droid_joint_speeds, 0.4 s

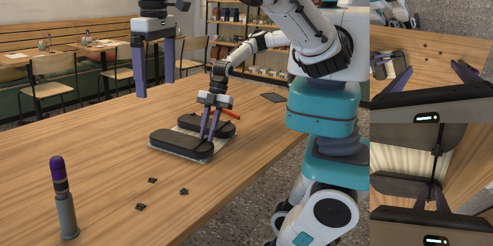R joints 77 23 -100 103 75 -53 -2, 405 51 61, 5 42 -91, -99 11 0, 26. L joints -28 125 38 99 121 -90 29, 423 359 341, 0 0 -100, 0 100 0, 128. Torso joints 367. Base. Camera 25 1003 565, 41 -82 -40, -90 -44 0

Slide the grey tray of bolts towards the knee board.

[0.02, 0.00, 0.02, 0.01, 0.02, -0.02, 0.00, 0.80, 0.00, 0.00, 0.00, 0.00, 0.00, 0.00, 0.00, 0.00, 0.000, 0.000, 0.000, 0.000]
